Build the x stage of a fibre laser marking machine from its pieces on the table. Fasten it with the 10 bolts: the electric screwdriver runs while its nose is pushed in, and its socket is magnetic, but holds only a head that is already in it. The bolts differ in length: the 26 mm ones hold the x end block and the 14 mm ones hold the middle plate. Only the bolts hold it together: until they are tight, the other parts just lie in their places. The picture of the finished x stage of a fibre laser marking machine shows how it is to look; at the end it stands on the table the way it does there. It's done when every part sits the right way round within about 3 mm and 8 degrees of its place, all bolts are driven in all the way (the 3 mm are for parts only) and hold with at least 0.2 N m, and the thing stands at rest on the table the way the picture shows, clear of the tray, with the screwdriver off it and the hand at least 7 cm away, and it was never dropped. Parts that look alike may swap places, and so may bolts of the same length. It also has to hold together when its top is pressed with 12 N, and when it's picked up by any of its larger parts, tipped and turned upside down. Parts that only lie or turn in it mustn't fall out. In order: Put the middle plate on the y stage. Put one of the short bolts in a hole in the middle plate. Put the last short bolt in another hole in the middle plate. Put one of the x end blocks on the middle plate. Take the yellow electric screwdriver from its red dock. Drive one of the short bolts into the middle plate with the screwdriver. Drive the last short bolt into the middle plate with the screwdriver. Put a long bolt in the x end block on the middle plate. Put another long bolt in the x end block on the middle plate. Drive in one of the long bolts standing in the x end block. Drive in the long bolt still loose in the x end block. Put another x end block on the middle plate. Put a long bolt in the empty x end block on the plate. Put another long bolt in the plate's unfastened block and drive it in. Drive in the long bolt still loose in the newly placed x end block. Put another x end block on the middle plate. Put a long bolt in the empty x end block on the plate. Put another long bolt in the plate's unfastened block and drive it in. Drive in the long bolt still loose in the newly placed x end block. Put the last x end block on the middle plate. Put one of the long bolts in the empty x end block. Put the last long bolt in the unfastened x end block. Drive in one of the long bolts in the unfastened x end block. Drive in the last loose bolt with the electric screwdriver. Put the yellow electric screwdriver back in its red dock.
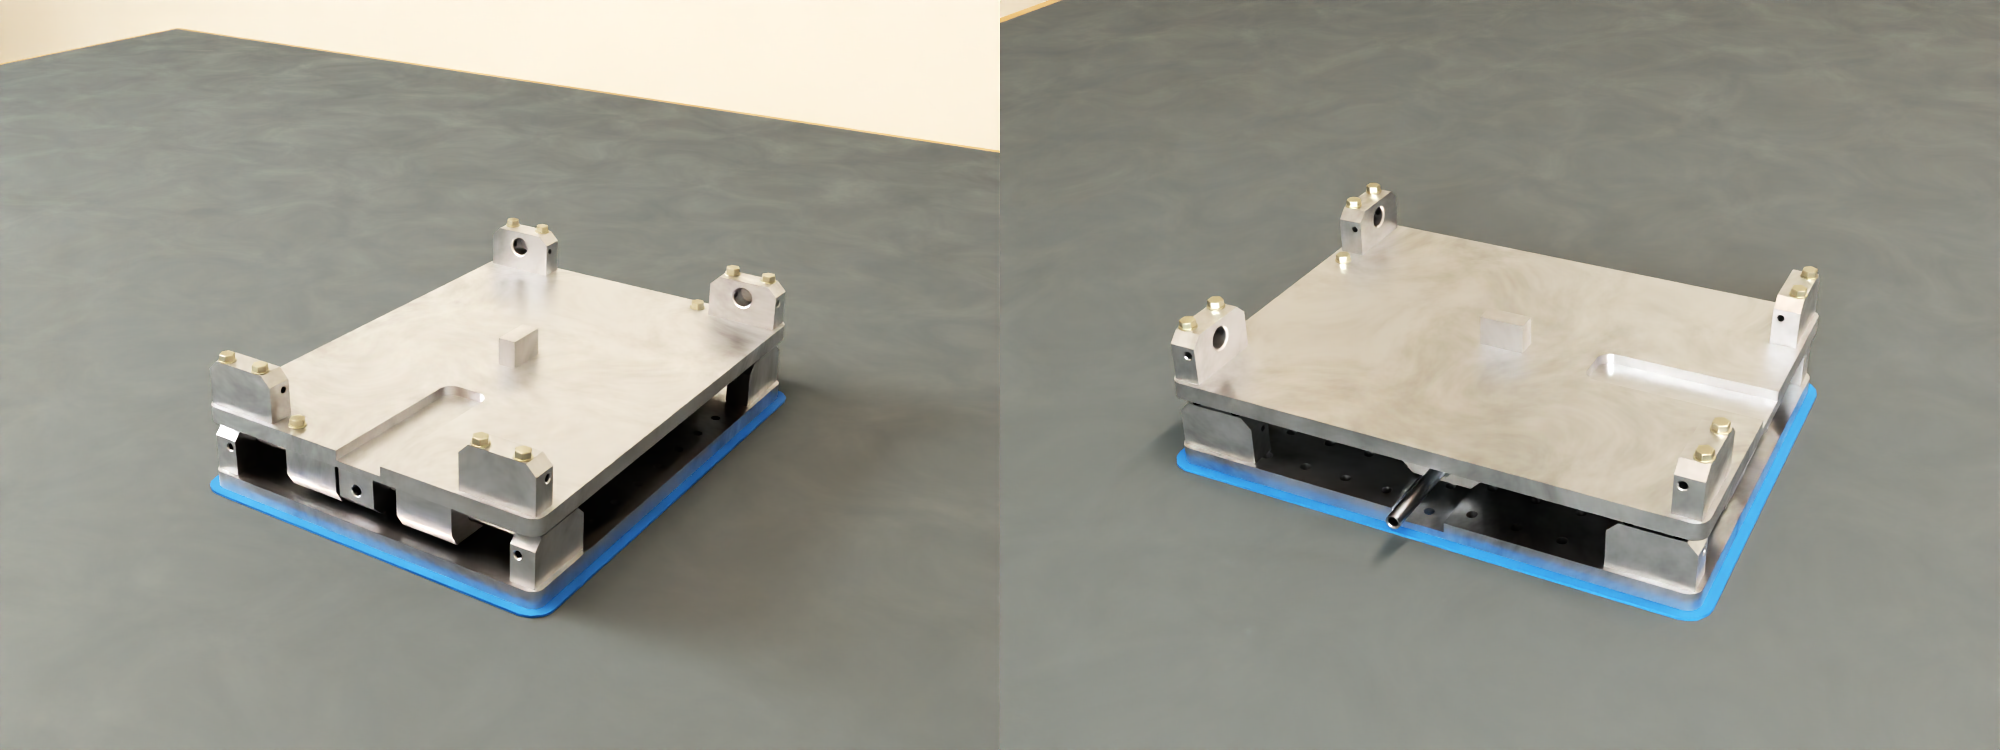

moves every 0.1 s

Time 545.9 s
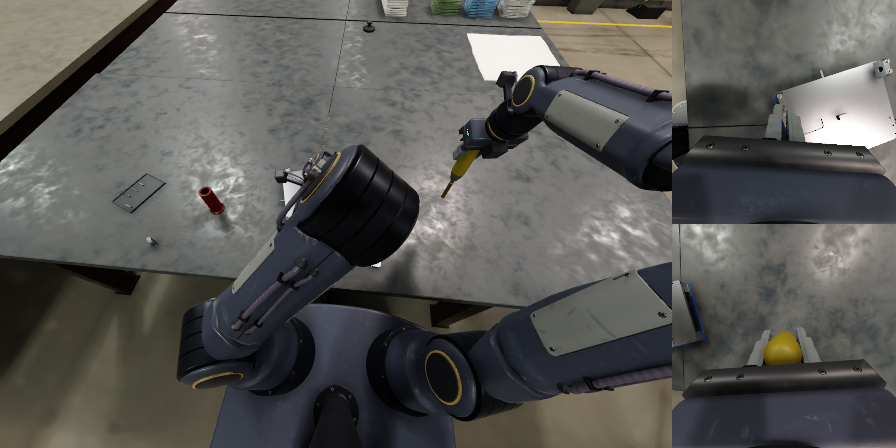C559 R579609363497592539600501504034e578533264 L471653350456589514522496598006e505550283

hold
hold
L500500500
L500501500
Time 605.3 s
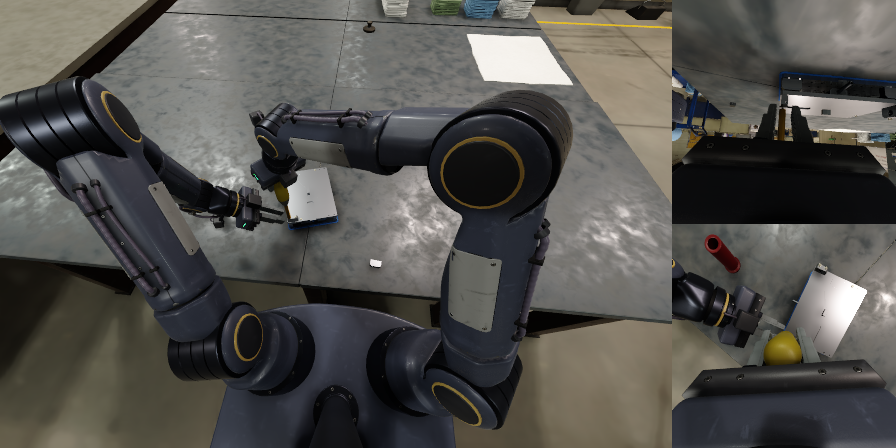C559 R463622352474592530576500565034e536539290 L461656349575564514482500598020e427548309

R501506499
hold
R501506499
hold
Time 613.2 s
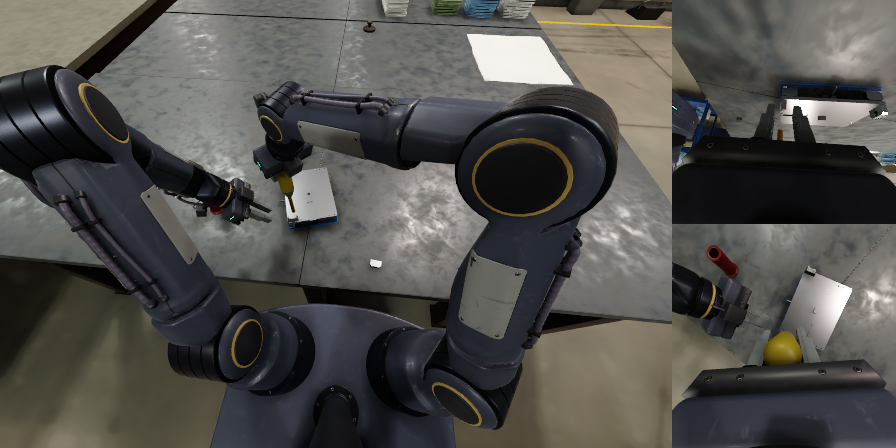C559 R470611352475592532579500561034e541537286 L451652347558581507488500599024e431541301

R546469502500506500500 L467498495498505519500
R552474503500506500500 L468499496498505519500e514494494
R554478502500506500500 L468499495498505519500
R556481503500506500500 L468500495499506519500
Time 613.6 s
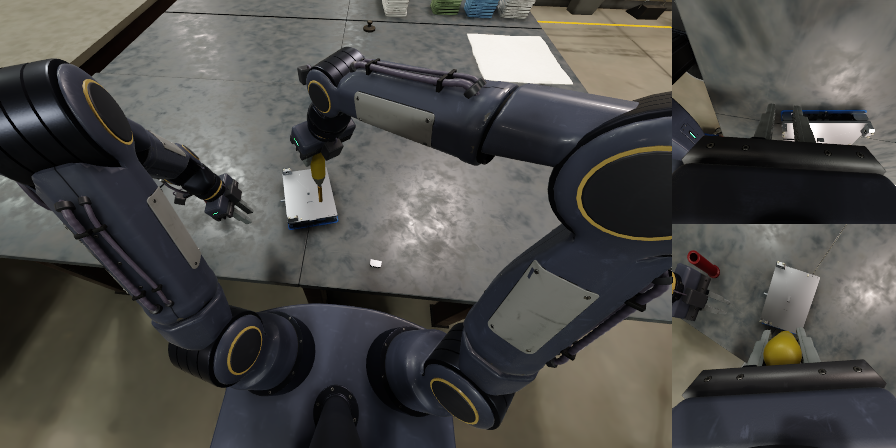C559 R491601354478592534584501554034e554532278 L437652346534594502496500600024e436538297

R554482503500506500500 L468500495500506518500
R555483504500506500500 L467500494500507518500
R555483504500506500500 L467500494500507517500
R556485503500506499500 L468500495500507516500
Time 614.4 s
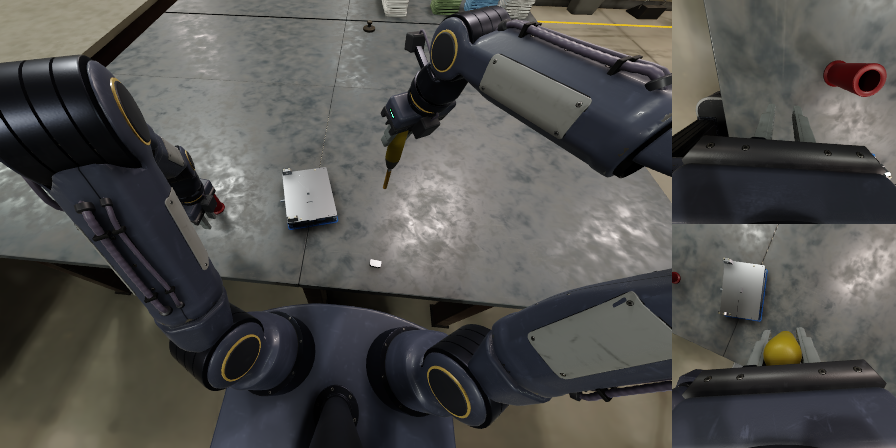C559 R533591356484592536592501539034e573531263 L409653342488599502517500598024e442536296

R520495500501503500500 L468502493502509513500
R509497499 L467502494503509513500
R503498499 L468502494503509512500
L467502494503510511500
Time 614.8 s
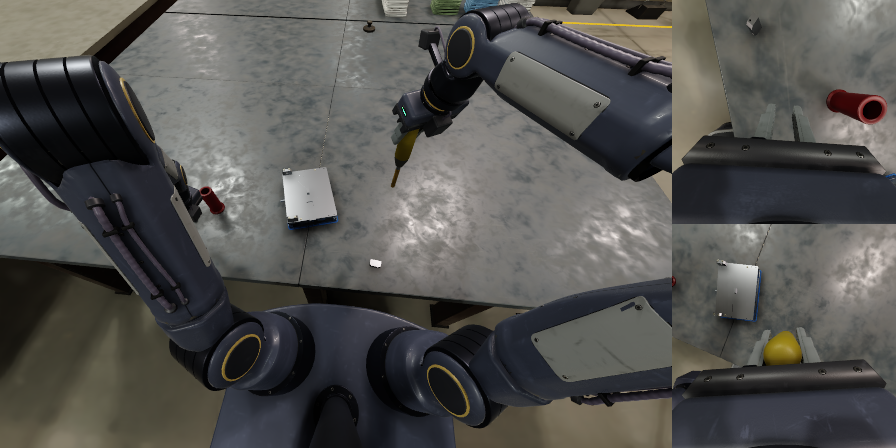C559 R537590357484591537593500537034e574531261 L395654340472596509531500595024e443536297

L467502494503511510500
L466502494504511510500
L467502494504511509500
L467503495505511508500
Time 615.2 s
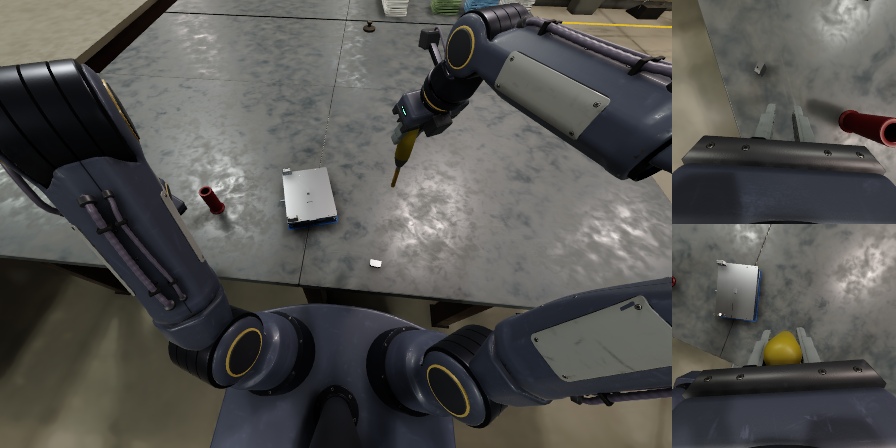C559 R537590357484591537593500537034e574531261 L381655338462590519546500589024e438537298

L468503495505511508500
L467504494504512508500
L469505494504513507500
L470506494505512506500
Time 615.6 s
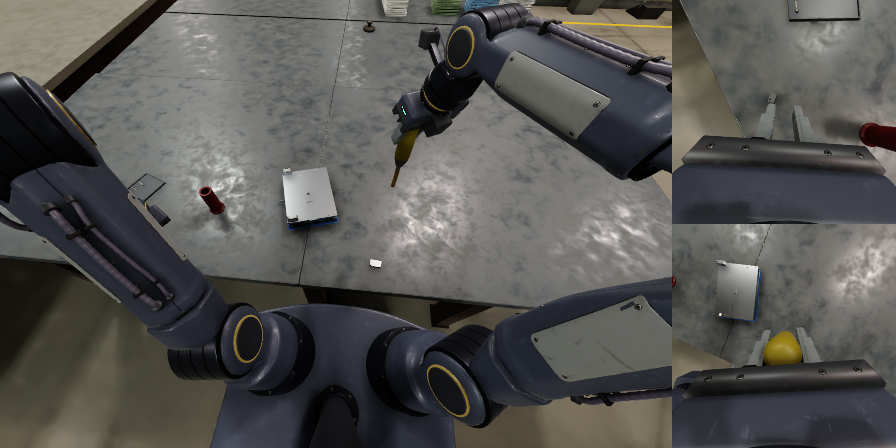C559 R537590357484591537593501538034e574531261 L367658336457584532561500579024e426540296

L474507494505512506500
L485508496505513505500
L496507498505511504500
L500505499503506503500
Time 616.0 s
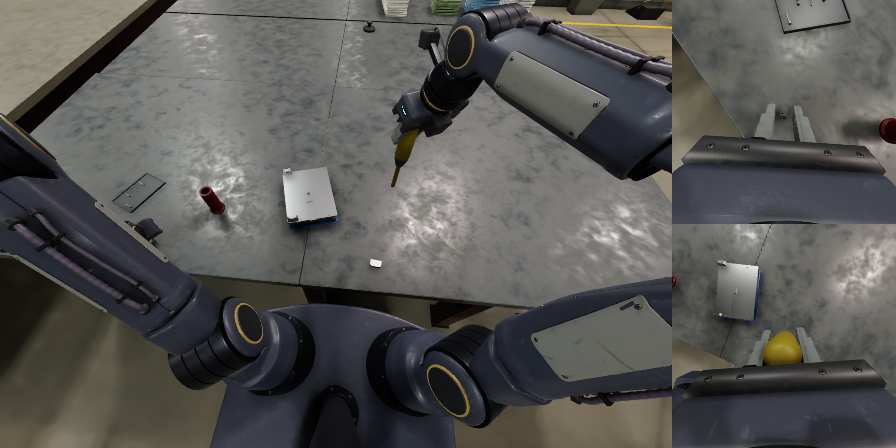C559 R537590357484591537593500537034e574531262 L362661335458579545573500568024e414543292

L501502499501502501500
L501500499
hold
hold
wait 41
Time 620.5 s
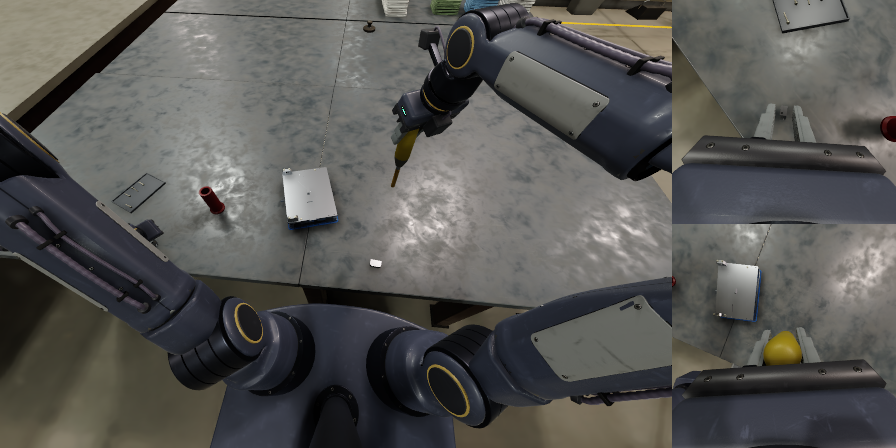C559 R537590357484591537593500537034e574531261 L362662335458579545574500568024e413544292

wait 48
L501501499500501500500
L501508499500505500500
L500514499500507500500
L500514498
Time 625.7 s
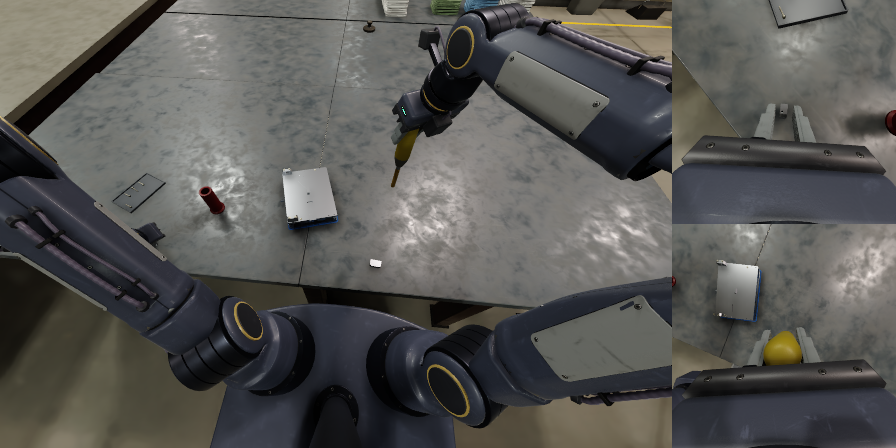C559 R537590357484591537593500538034e574531261 L362665335461579548577500563024e411546294

L501511499
L501507499
L500504500
hold
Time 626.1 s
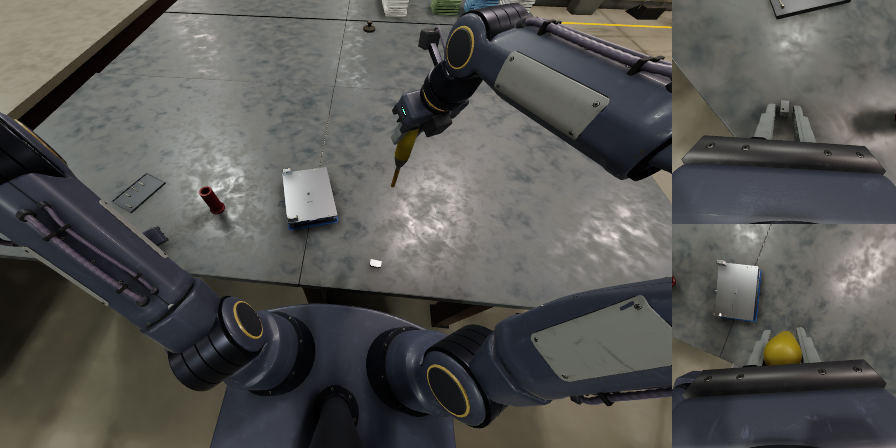C559 R537590357484591537593500537034e574531261 L362669335462579548578500562024e409549297

hold
L501499499500500500476
hold
hold
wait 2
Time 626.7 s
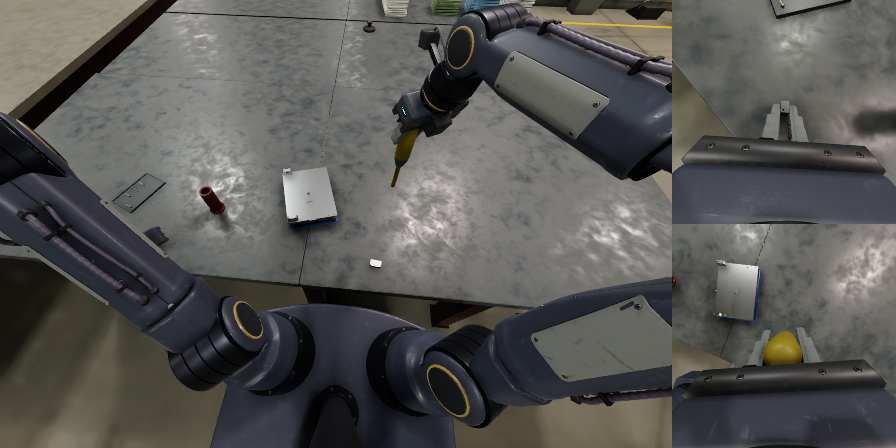C559 R537590357484591537593500537034e574531261 L362669335462579548578500563010e409549297

hold
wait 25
L501498499
L501490499498499498500
L502481500496497496500
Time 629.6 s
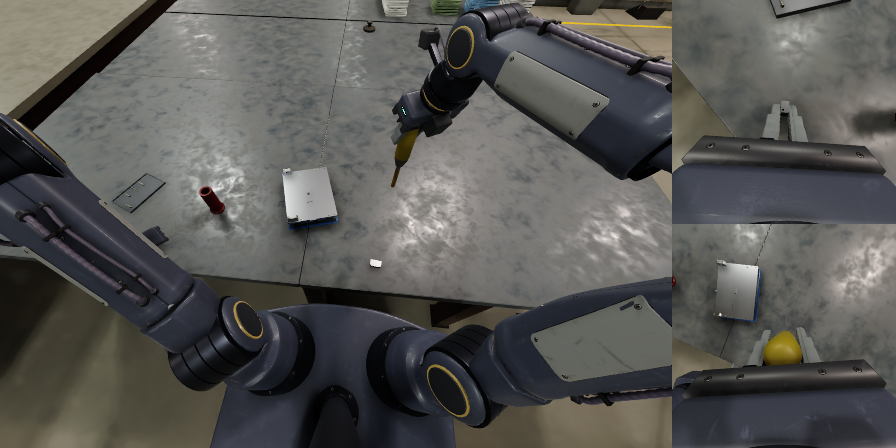C559 R537590357485591537593500537034e574531261 L362668335462580547578500563010e409548295

L508472504493494494500
L518468508491491492500
L530467514490490491500
L539469520490491490500
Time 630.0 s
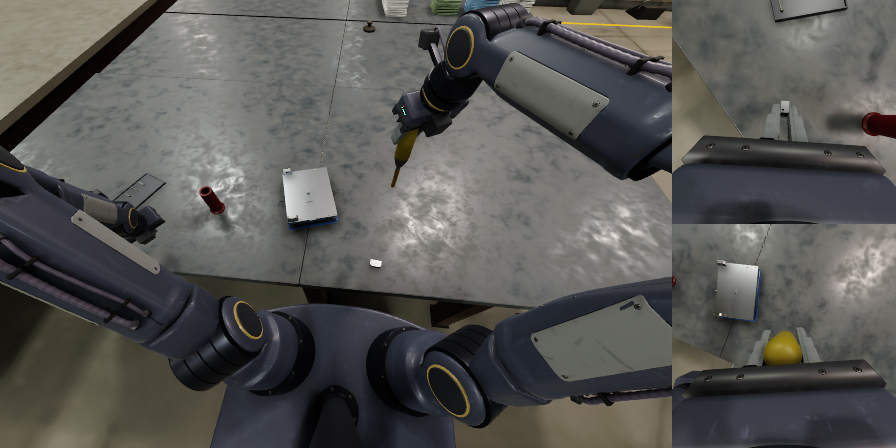C559 R537590357485591537593500537034e574531262 L369656339466588533570500571010e415539283

L545474524490491489500
L547480525491491489500
L548485526492490488500
L549487526492490488500
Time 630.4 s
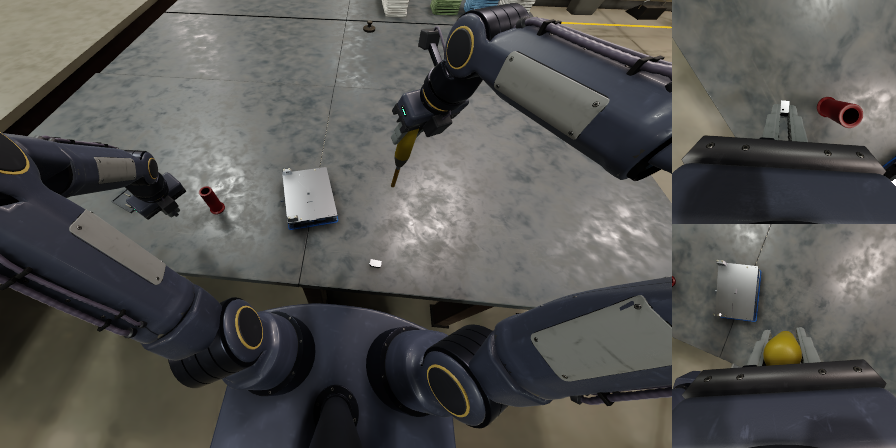C559 R537590357485591537593500537034e574531261 L388646349478596517560500580010e419538284

L547490525492491488500
L547492525492491488500
L548493526493491488500
L550493527494491487500
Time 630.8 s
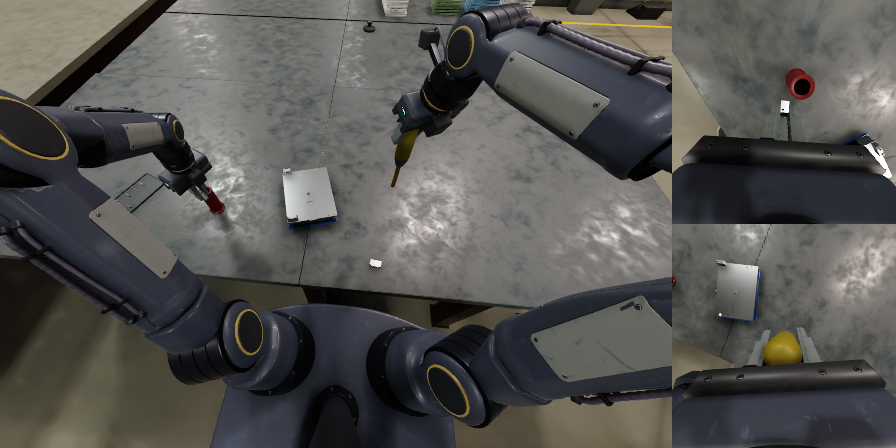C559 R537590357485591537593500537034e574531261 L408643360493600503548501588010e421540293

L549495526495491487500
L547496524495491487500
L547497523495490487500
L548497525496490486500e502516525
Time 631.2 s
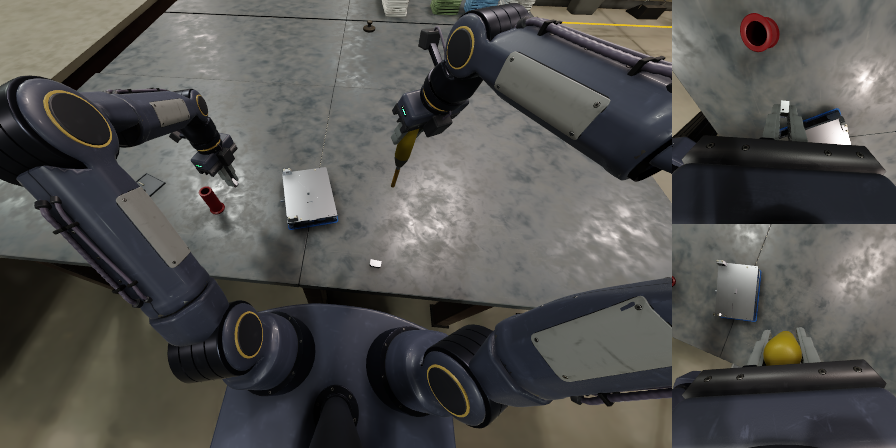C559 R537590357484591537593500537034e574531261 L428641371512599495535500594010e424545304

L548499526496491486500
L547501526497491486500
L548502524498491487500
L550503524498490486500
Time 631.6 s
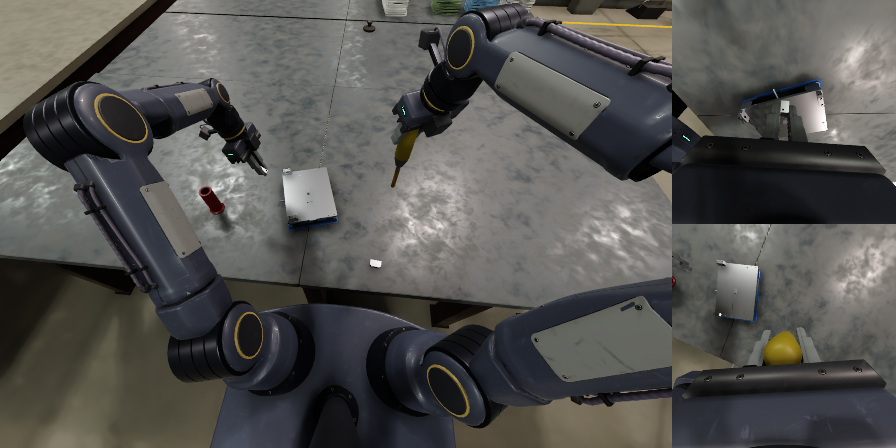C559 R537590357484591537593500537034e574531261 L448641382532595493522500597010e426553314

L549505524498490486500
L547508525499490486500
L548511526500490486500
L548514525500491486500
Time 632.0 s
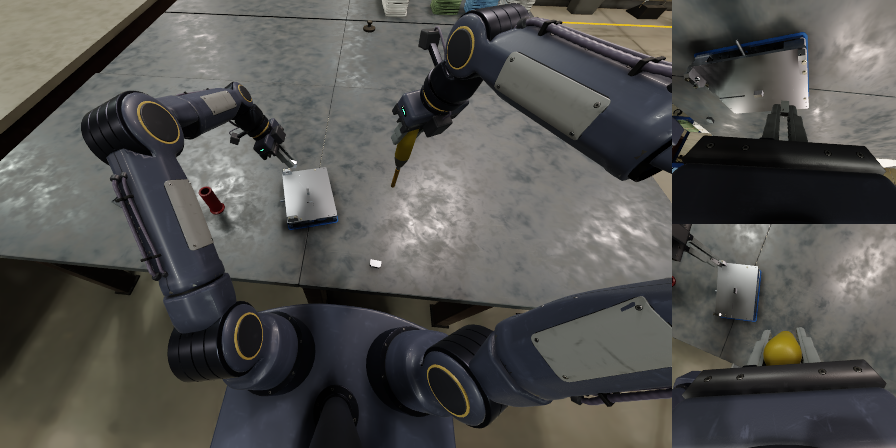C559 R537590356484591537593500537034e574531261 L469645393551586496508500600010e429562324

L546516523500491486500
L543519521501490486500
L532522517502490486500
L521524511502490486500
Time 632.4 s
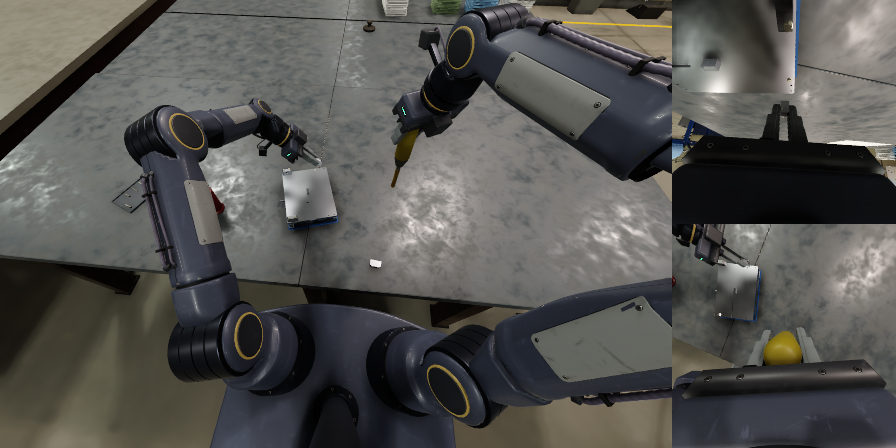C559 R537590356484591537593500537034e574531261 L487653402567574504494500600010e430573332

L509519505502490486500
L501513501503491487500
L498507499502494492500
L499504499
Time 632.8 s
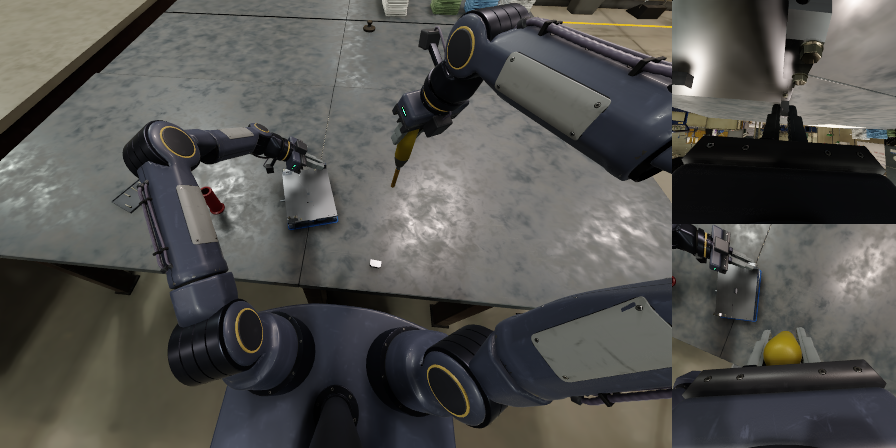C559 R537590356484591537593500538034e574531261 L489659403578562514483500598010e423580332

hold
hold
hold
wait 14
L500500498
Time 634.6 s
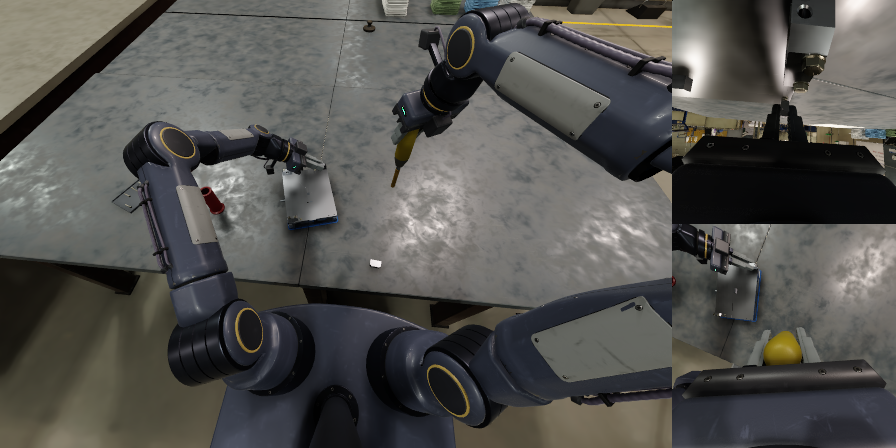C559 R537590356484591537593500537034e574531261 L489660403578561515482500598010e423580333

L499501498
L499501499
L500501499
hold
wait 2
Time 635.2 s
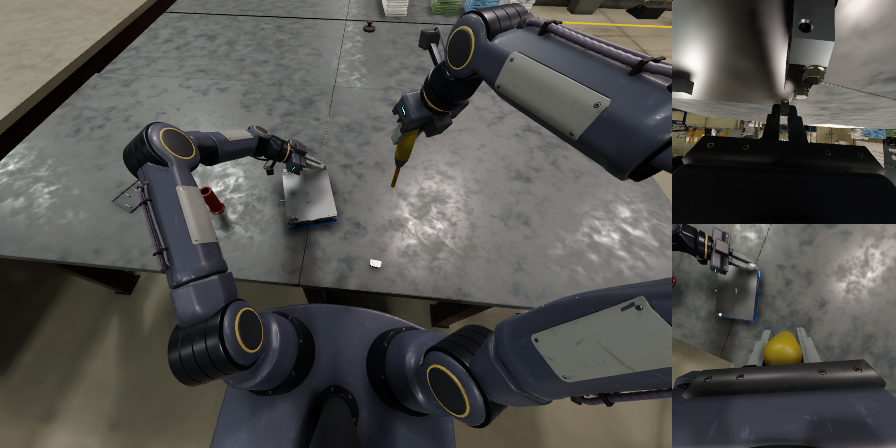C559 R537590356484591537593500537034e574531261 L489660403578561515482500598010e423580333

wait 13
L500500499500500500514
L500500499500500500509
hold
hold
hold
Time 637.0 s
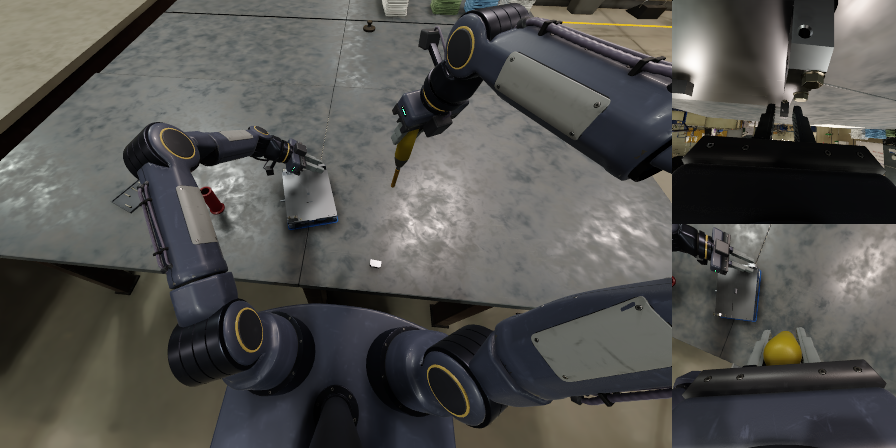C559 R537590356484591537593500537034e574531261 L489661403578561515482500598022e423581333

L501499499
hold
hold
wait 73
L500497499
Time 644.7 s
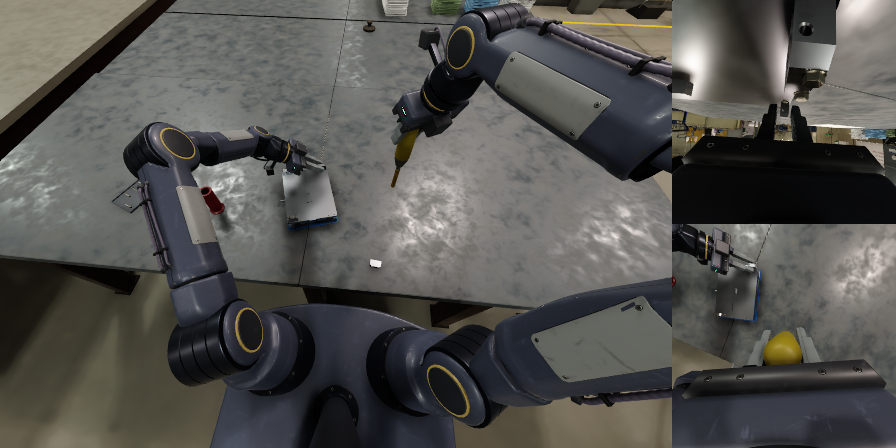C559 R537590356484591537593500537034e574531261 L489661403578561515482500598019e423581333

L500489500
L498481499500501501500
L488477496500503505500
L475481493499504509493
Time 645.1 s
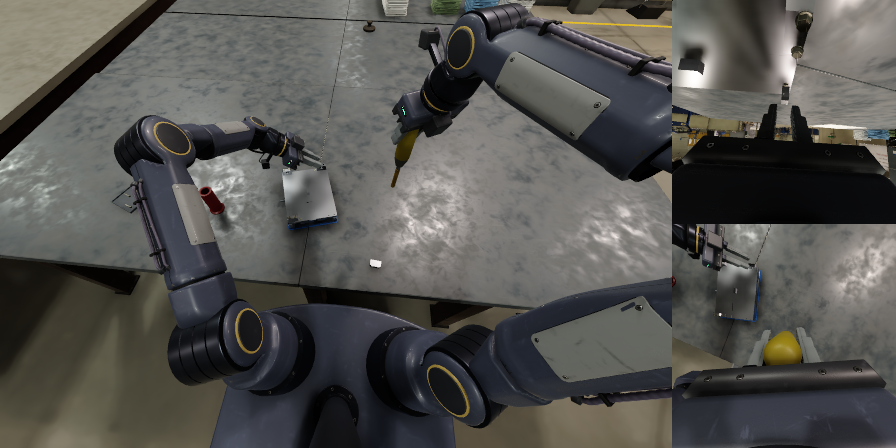C559 R537590356484591537593500537034e574531261 L485654402575564512484499599019e423576331

L461487492498505512500e498484491
L452495490498506513500
L449499489498506513500
L449499488498506513500
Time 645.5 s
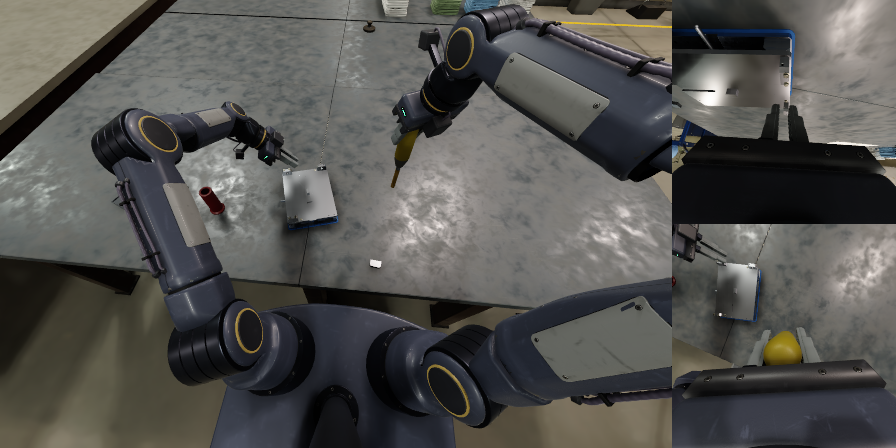C559 R537590356484591537593500537034e574531261 L466652399563578505493500600012e422570327

L450499488499506513500
L450499488499506513500
L450499488499506513500
L449499487499506514500
